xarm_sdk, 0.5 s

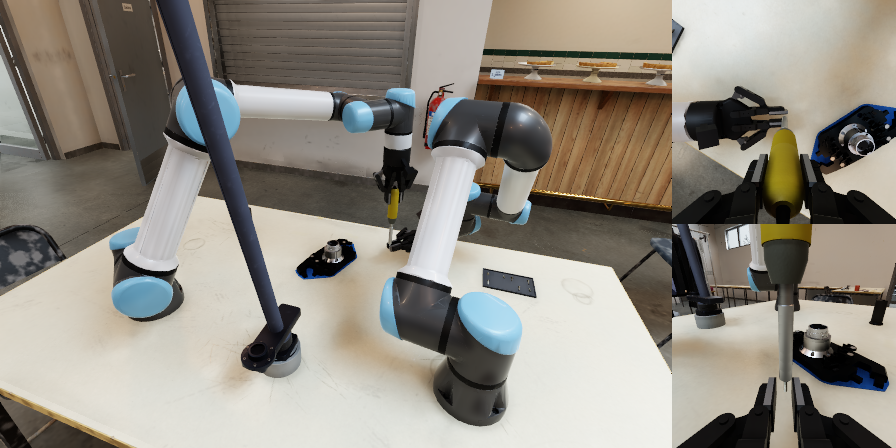R 481 -174 72, -59 79 -15, 80 60 0, 14. L 469 -155 250, 1 -2 -100, -59 81 -2, 29. Camera -506 -309 682, 83 28 -48, 33 -94 1
right.set_servo_cartesian([481.0, -174.1, 71.7, -179.1, -81.3, 126.0])
right.set_gripper_position(139)
left.set_servo_cartesian([469.0, -155.4, 250.2, -178.7, -0.1, -144.2])
left.set_gripper_position(289)

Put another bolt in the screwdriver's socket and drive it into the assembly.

right.set_servo_cartesian([496.6, -205.4, 76.3, -153.8, -76.3, 100.1])
left.set_servo_cartesian([461.9, -131.1, 291.1, -178.9, -0.2, -139.5])
left.set_gripper_position(195)
